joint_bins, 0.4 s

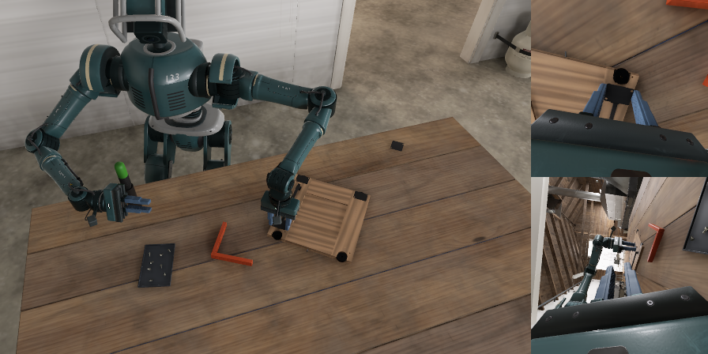R joints 46 36 -66 94 -31 39 -24, 443 33 907, 0 100 0, 35 0 -94, 18. L joints 90 81 -105 104 -94 76 10, 387 436 814, -2 1 -100, -24 -97 0, 46. Torso joints 330. Base. Camera 1144 486 1847, -68 -9 -73, -13 99 0

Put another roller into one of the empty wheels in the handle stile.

126 127 128 125 128 130 125 41 123 118 124 119 127 119 129 79 133 128 128 128
